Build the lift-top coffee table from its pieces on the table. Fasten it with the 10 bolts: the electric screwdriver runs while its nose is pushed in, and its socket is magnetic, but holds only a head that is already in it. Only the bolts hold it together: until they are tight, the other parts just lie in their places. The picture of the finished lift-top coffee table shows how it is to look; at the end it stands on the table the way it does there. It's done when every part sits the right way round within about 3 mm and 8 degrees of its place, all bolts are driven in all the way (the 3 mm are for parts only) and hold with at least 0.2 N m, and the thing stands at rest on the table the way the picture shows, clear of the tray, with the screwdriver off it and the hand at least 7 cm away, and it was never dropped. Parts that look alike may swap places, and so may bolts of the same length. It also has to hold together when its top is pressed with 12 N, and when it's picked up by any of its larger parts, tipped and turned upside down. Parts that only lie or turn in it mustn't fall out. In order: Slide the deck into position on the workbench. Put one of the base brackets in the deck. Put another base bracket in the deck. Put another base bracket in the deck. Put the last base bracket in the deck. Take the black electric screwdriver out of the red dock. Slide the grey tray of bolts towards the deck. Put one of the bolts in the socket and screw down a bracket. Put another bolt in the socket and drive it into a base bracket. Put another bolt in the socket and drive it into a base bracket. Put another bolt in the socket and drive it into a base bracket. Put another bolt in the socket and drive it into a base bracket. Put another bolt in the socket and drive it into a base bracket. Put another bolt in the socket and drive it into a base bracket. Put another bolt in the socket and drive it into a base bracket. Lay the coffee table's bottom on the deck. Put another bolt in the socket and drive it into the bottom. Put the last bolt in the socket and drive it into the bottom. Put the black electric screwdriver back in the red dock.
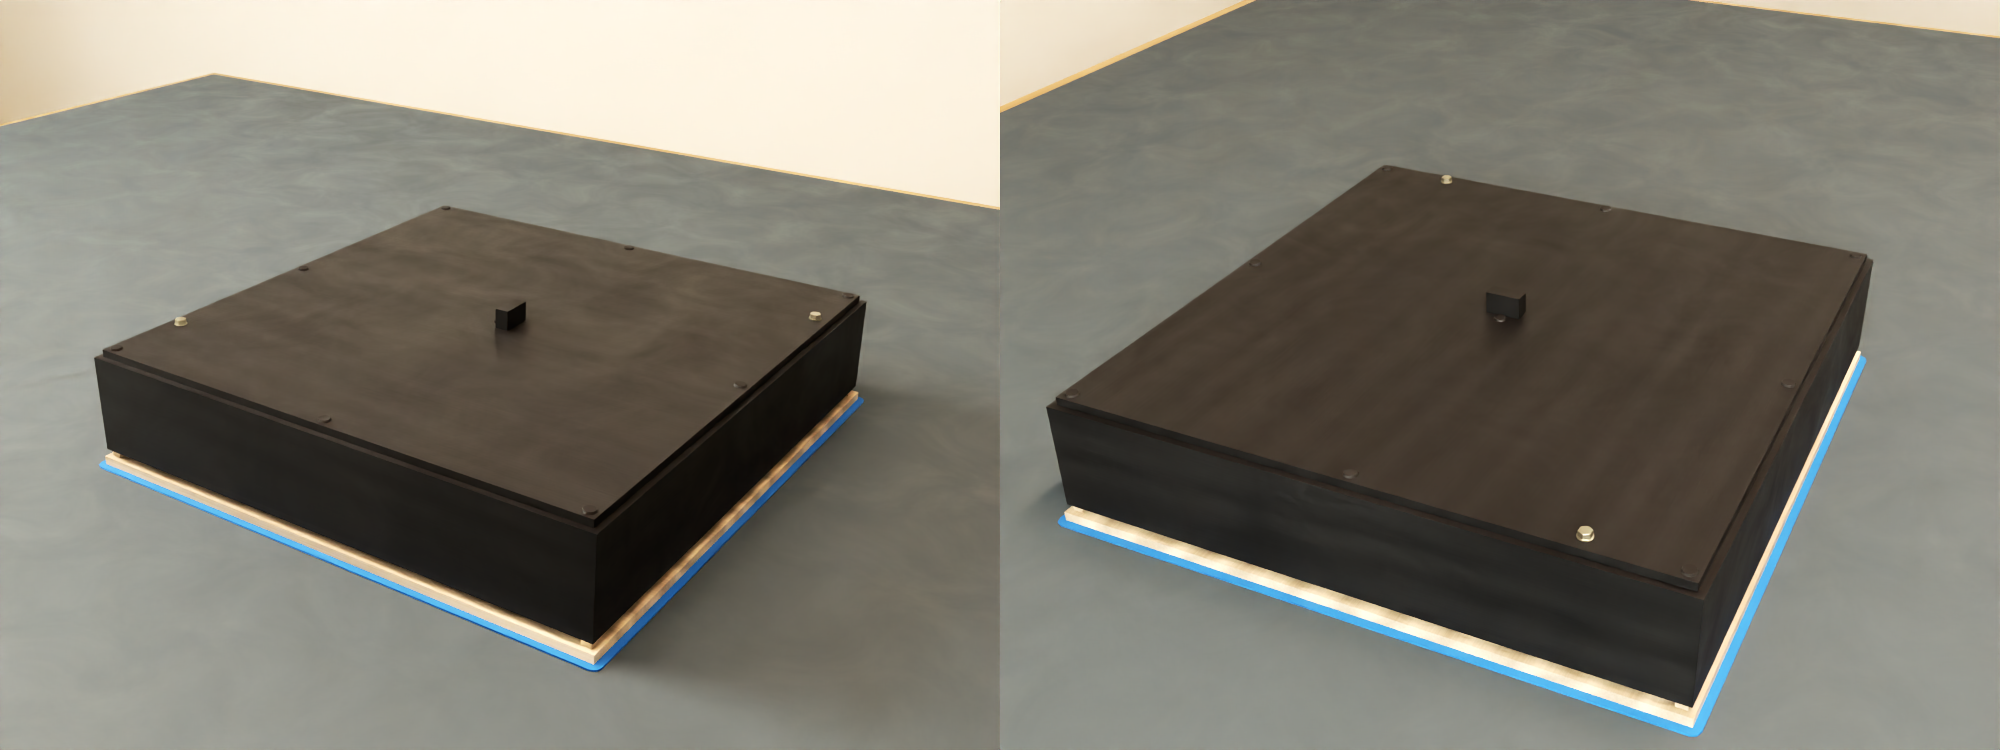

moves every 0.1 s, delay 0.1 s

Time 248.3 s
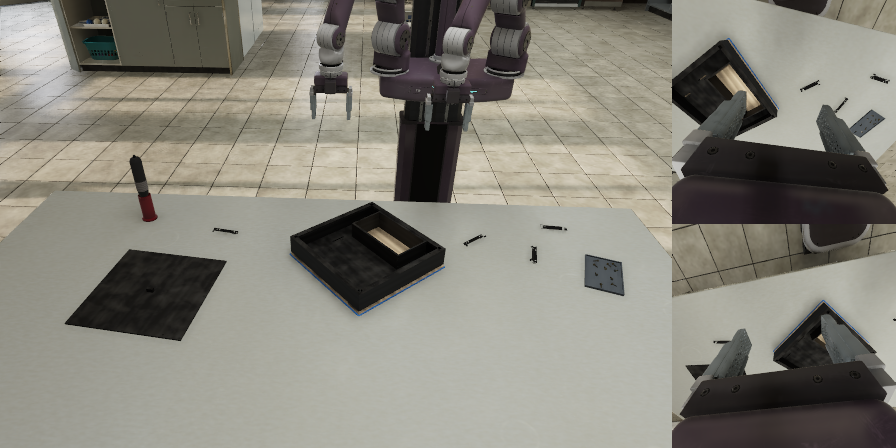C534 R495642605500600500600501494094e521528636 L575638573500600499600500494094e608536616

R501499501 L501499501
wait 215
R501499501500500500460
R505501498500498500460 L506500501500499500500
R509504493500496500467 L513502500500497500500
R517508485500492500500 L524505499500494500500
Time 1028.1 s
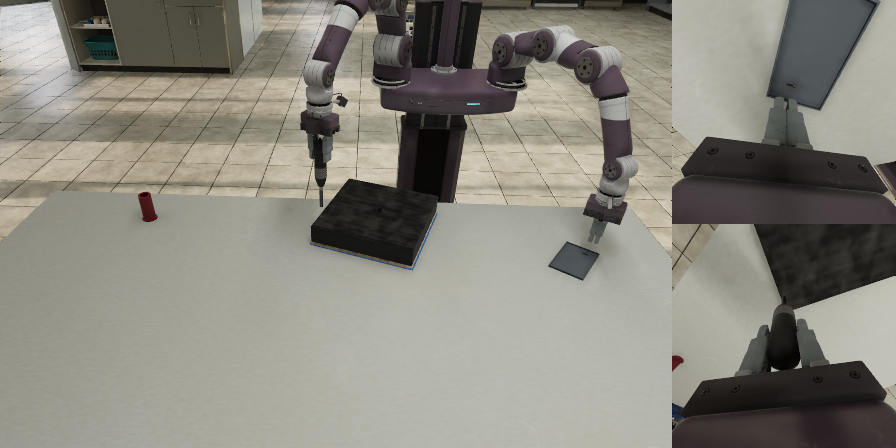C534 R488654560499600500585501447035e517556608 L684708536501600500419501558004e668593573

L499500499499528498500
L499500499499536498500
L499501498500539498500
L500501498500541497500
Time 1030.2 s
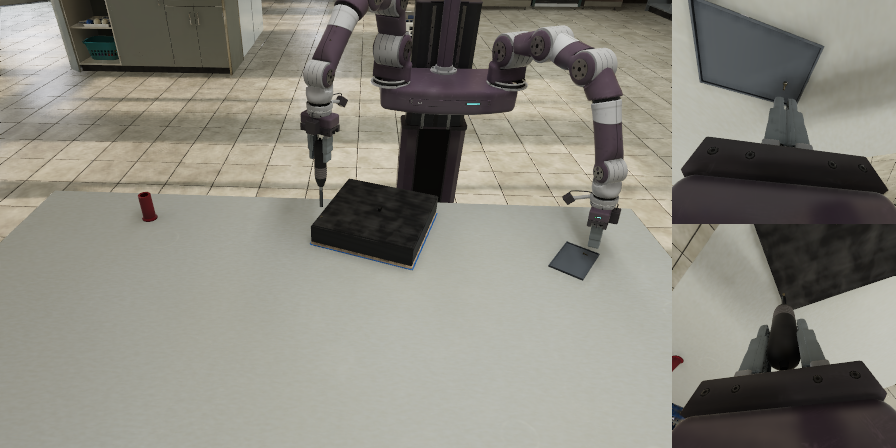C534 R488654560499600500585501447035e517556608 L683710533509599493556500583004e665594572

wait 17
L500500501
L500503501
L500508501500499500500
L500512500
L499515500500499500500
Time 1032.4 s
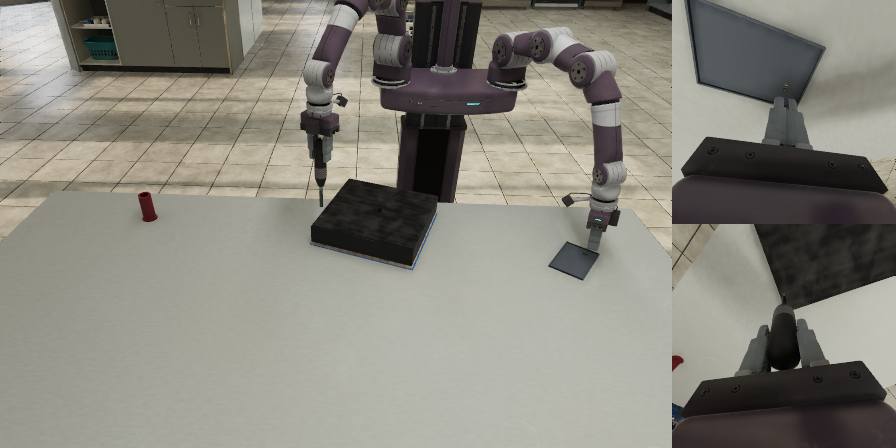C534 R488654560499600500585501447035e517556608 L683713533509599494555500584004e665596572

L499513500500499500500
L500509501
L500506502
L500505501
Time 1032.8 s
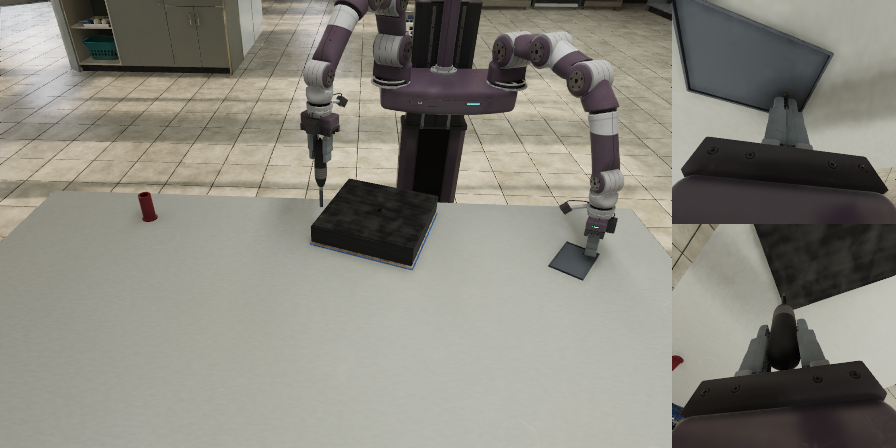C534 R488654560499600500585501447035e517556608 L683718533509599494554500584004e665602571

L500505501
L500503501
hold
hold
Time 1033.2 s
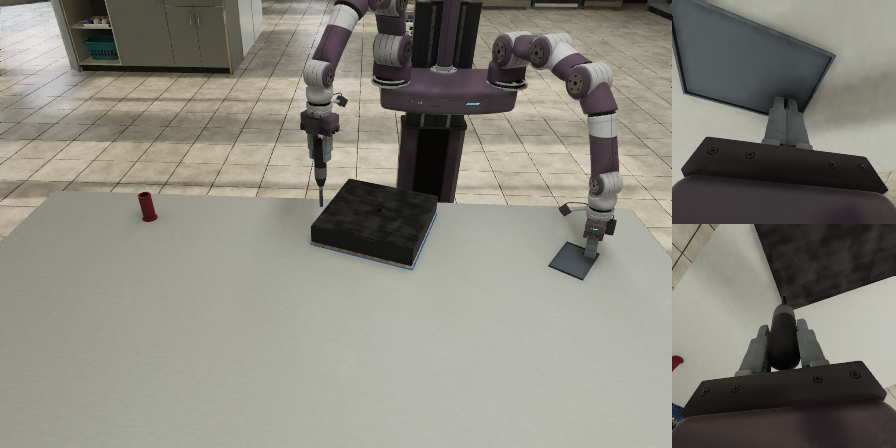C534 R488654560500600500585501447035e517556608 L683719533509599494554500584004e665603571

hold
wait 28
L500501501500500500495
L500500501
hold
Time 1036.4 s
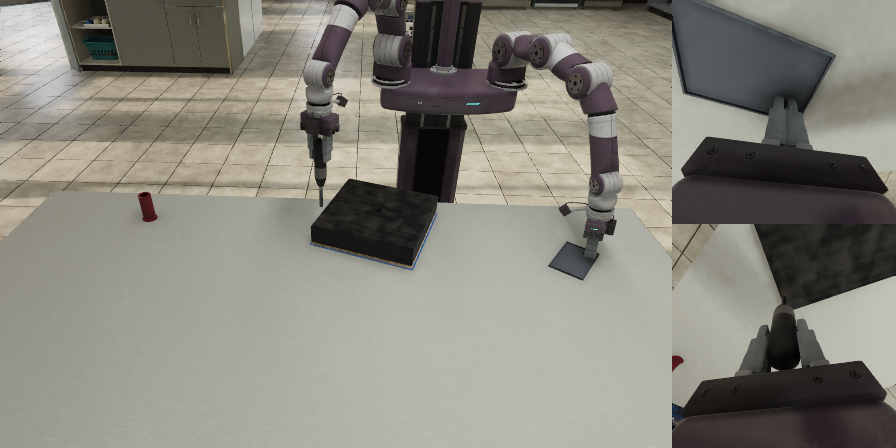C534 R488654560499600500585501447035e517556608 L683719533509599494554500584002e665603571

hold
L500499501
L500498501
L500495501
L500491501
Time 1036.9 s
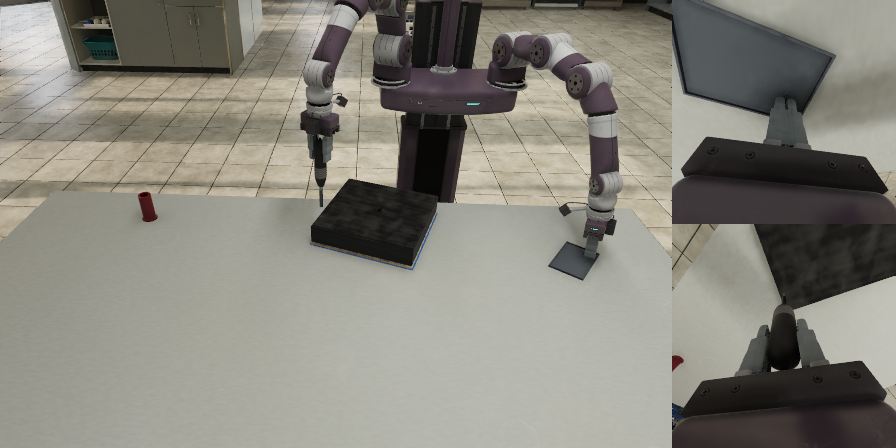C534 R488654560499600500585501447035e517556608 L683719533509599494554500584002e665602571

L500486501
L500481501
L500479501
L500480501
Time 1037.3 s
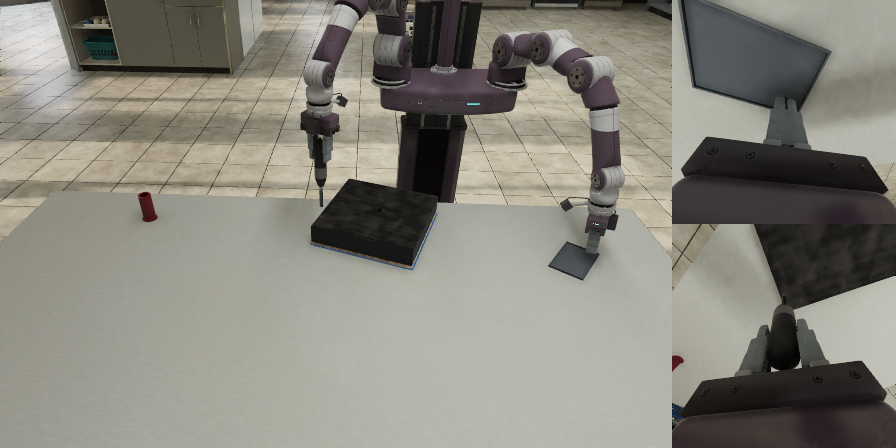C534 R488654560499600500585501447035e517556608 L683714533509599494554500584002e665598572

L500485501
L500491501
hold
hold
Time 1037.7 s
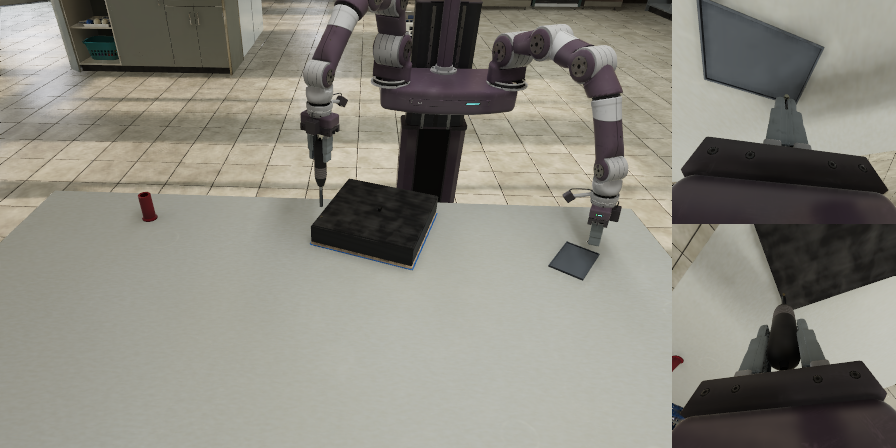C534 R488654560499600500585501447035e517556608 L683708533509599494554500584002e665592572

hold
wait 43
R501498501 L499499501
R506498500499500499500 L494500501499499502500
R513498498498501499500 L486500501499497505500
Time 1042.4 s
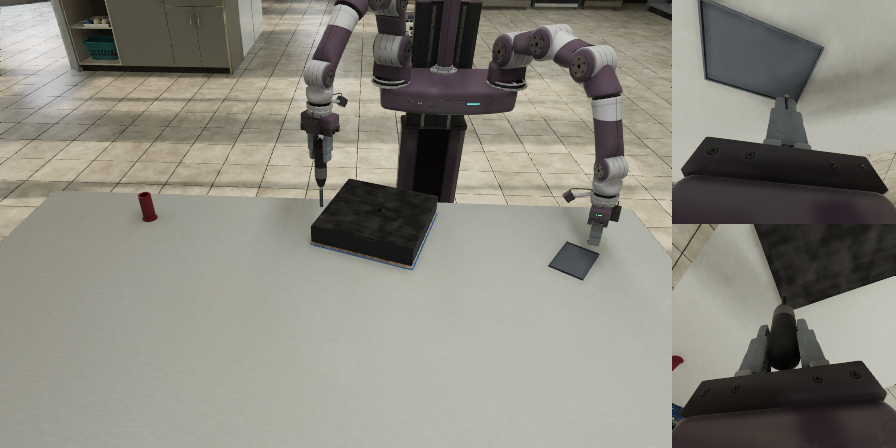C534 R488654560500600500585500447035e517555608 L682708533508599494554501584002e664592572

R523499495497502498500 L474500502499494510500
R533499493496503496500 L462500504500492514500
R544499492495503494500 L452499506501491517500
R551499492494503493500 L444497507501489520500
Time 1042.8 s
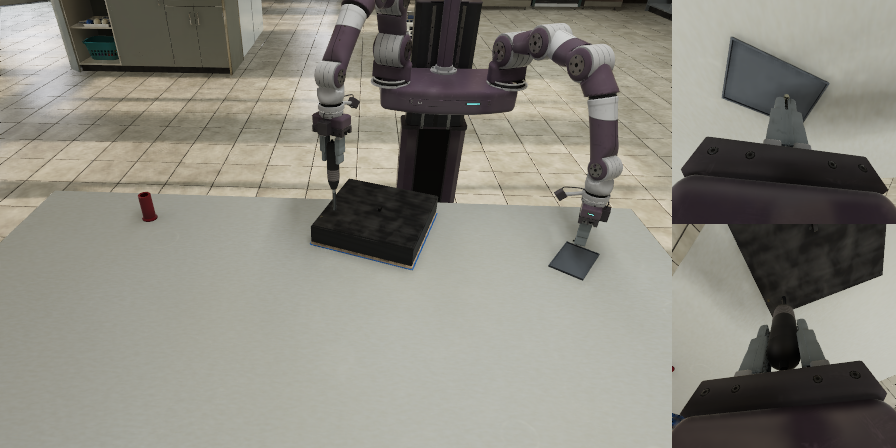C534 R499654557504600495583494445035e521554608 L670708533495600494545508589002e663591572

R552498492494502493500 L443495508500489520500
R552499494495502492500 L445493508498490519500
R553497495496502492500 L445491510497490519500
R556498495496501491500 L443489511497490520500
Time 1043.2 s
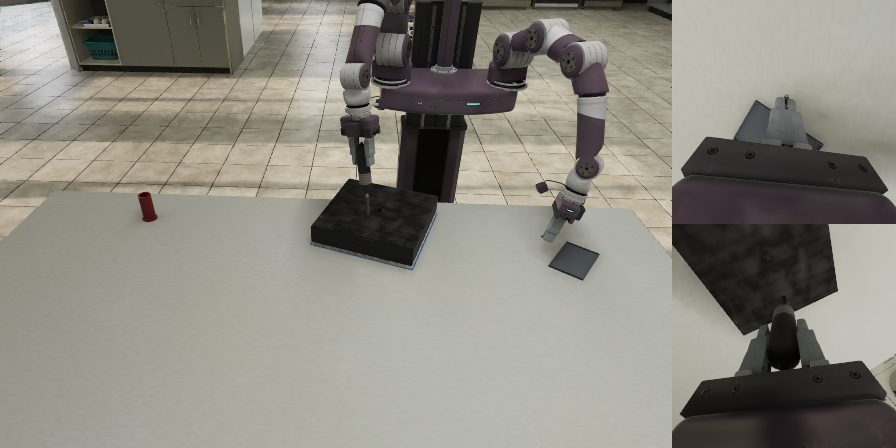C534 R520655553513598487580482443035e528552609 L647706537471595491528518594002e657589572

R557496497497500490500 L445486511498491520500
R558496499498500489500 L447484512500492520500
R556495501498500489500 L449482515502493520500
R555495502498499490500 L449482518505493521500e488499498
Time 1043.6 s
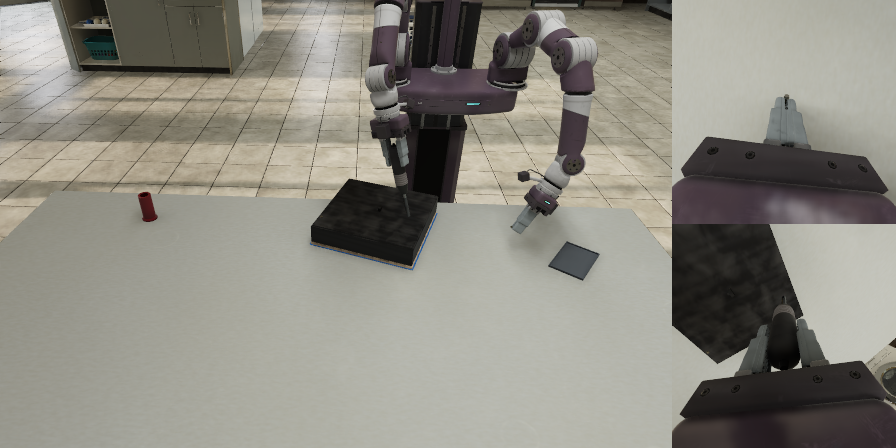C534 R544654552526595483576470443035e536551610 L625701541449584485510524597002e652588574

R556494504500498490500e516504504 L456485517505495518500
R557493505501498489500 L467491514505497514500
R554494507501498489500 L479497510503499509500
R548492507501498491500 L488499506502499505500
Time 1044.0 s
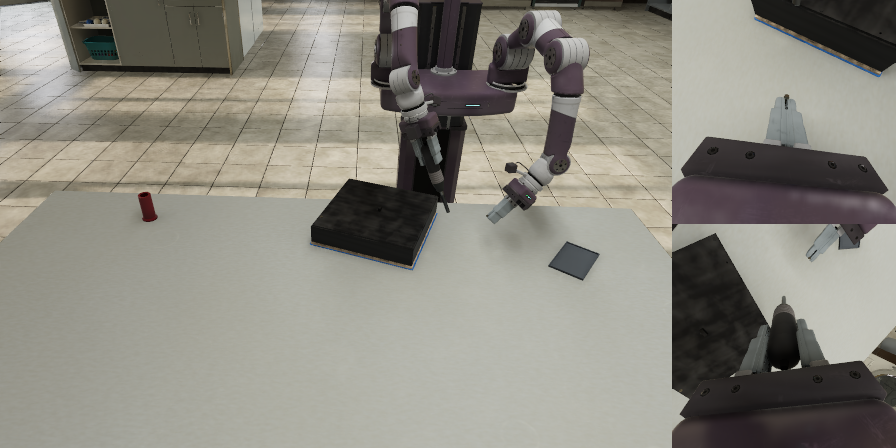C534 R567653553539591484572459445035e543552612 L609696547432572486499518598002e647588574

R536495507502498493500
R524495506501499495500 L498500502
R511496504500500496500
R504497503500500498500
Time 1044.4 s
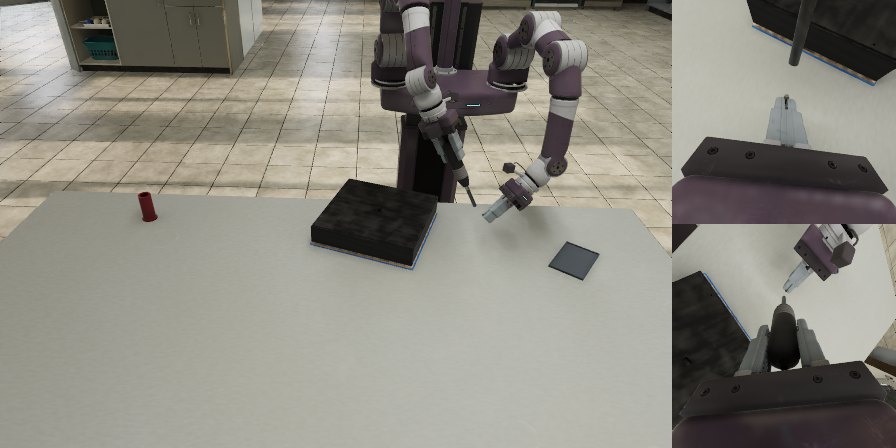C534 R580652555546588486570454445035e548553612 L607697548431571487498517599002e646589574

hold
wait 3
R499498501 L500499501
hold
B496505500
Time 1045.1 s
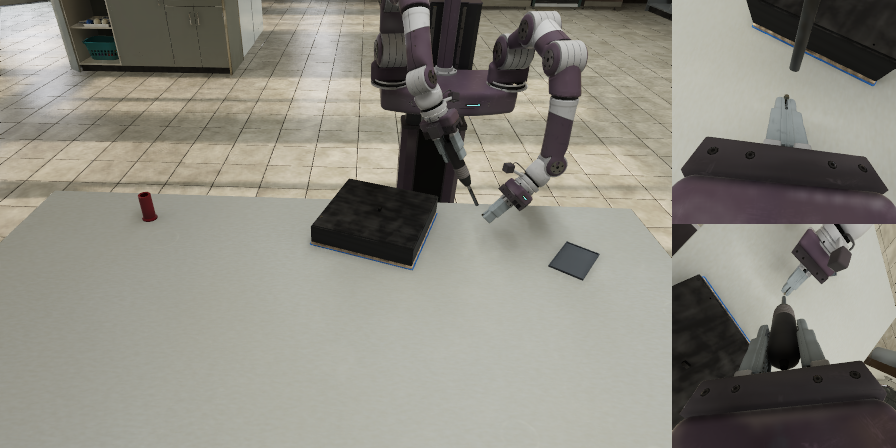C534 R581651555547587487570454445035e548553612 L607697548431571487498517599002e646589574

B487514500
B476526500
B468536500
B463541499
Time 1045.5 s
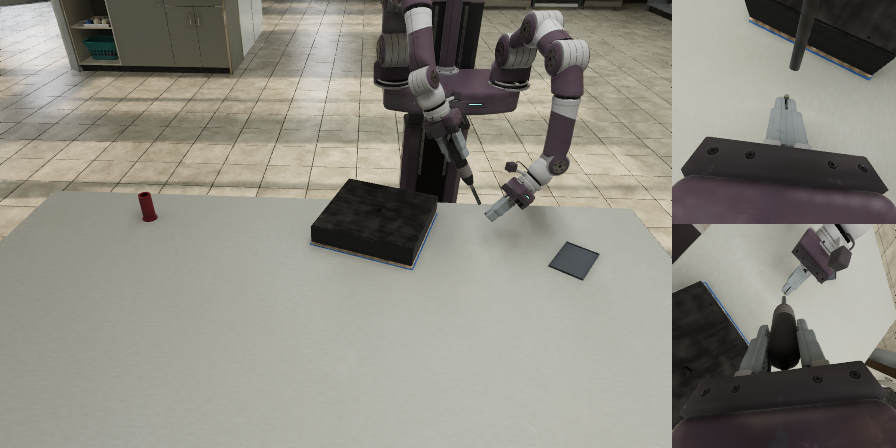C534 R585652558548587487569454445035e553553617 L611697552431571487498516599002e652589579

B461543499
B463541500
B468535500
B477525500
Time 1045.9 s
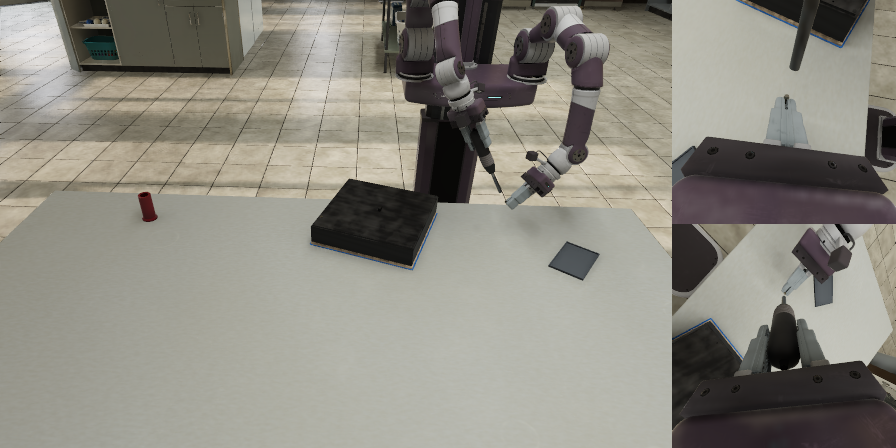C534 R605651574547587486570454445035e571553631 L631697567430571487498517599002e669589593

B488513500
hold
hold
hold
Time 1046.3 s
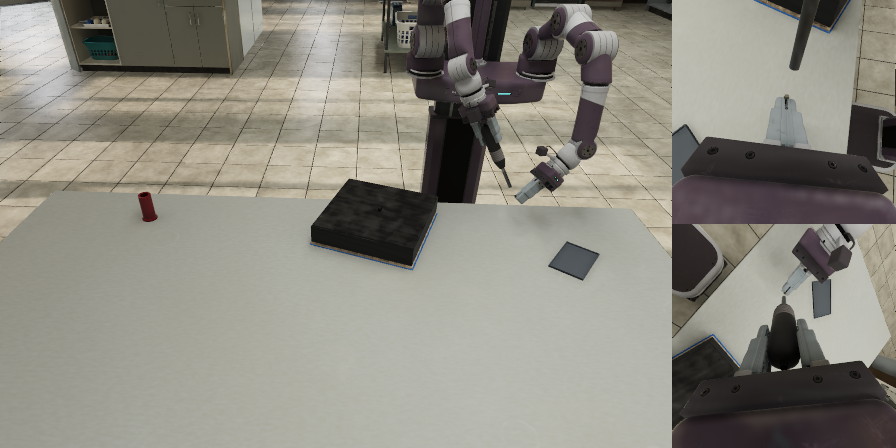C534 R612651580547587486570454445035e578553637 L638697573430571487498517599002e676589598

hold
hold
hold
hold
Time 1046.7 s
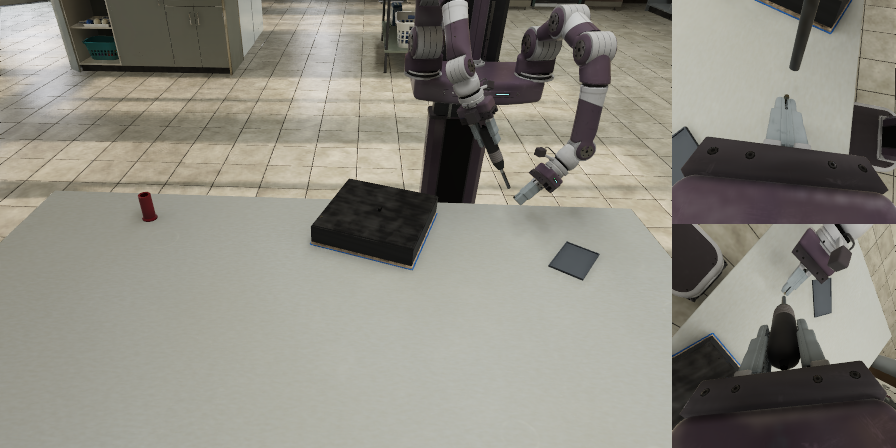C534 R611651579547587486570454445035e578553637 L637697572431571487498517599002e677589598

hold
hold
hold
hold
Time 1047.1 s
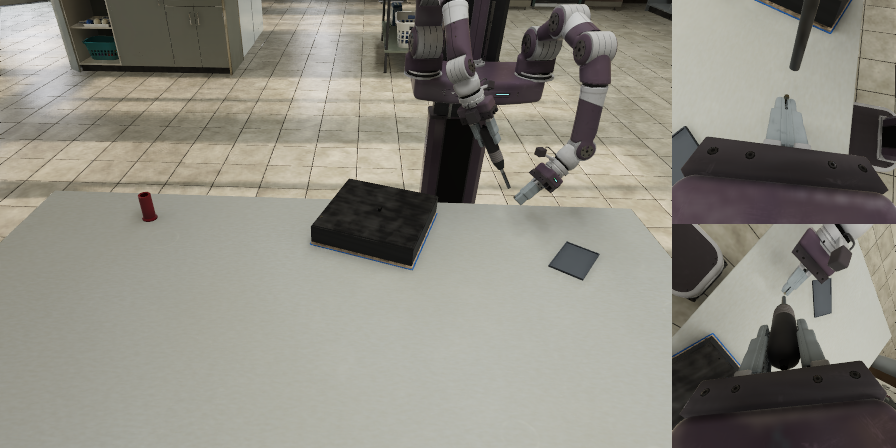C534 R611652579547587487569454445035e578553637 L637697572431571487498517599002e677589598

hold
hold
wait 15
L499498501
L496494502
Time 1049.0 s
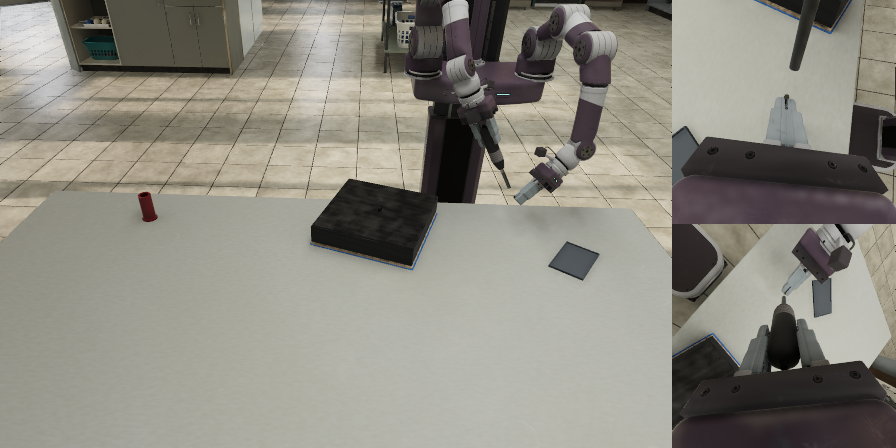C534 R611651579547587487570454445035e578553637 L637697573431571487498517599002e677589598

L493491503
L491488503
L491487503
L492489503
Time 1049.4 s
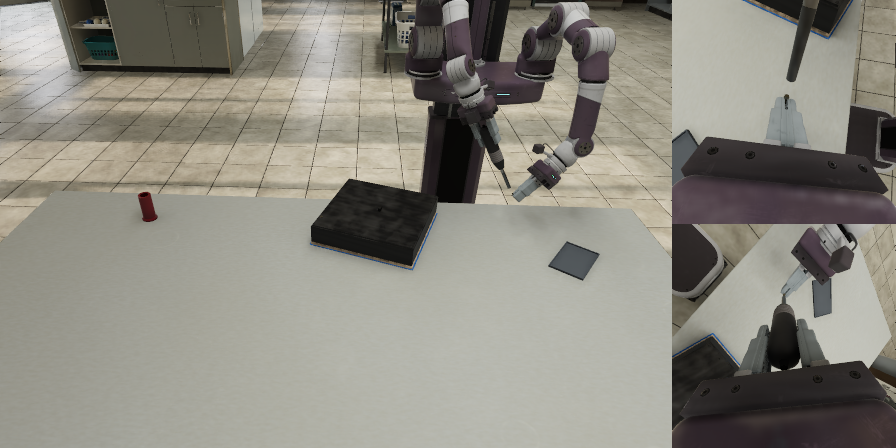C534 R611651579547587487570454445035e578553637 L635694573431571487498517599002e675586599

L494491503
L497493502
L499495502
hold
